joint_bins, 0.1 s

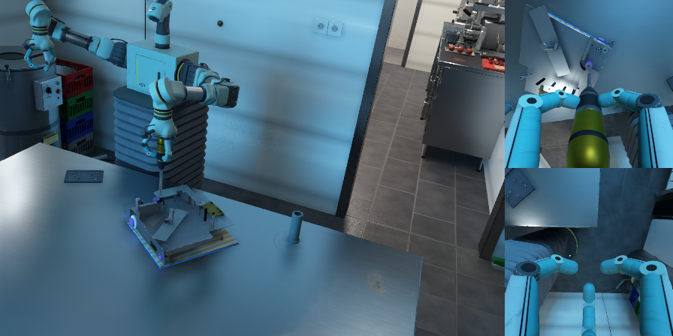R joints 120 70 -88 116 -125 147 -78, 356 -369 348, 0 0 -100, -34 -94 0, 36, tips 0 -26 133, 23 13 133, -22 13 133. L joints 104 53 -93 74 -129 126 -85, 543 422 264, -1 1 -100, 48 -88 -1, 28, tips 0 22 132, 17 -12 132, -21 -9 132. Torso joints 328. Base. Camera 1734 1353 1025, -80 -39 -46, -49 86 11

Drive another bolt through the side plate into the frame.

128 128 128 128 128 128 128 65 128 128 128 128 128 128 128 128 128 127 128 128 128 128 127 128 24 128 128 128 128 128 128 128 128 128 128 128 128 128
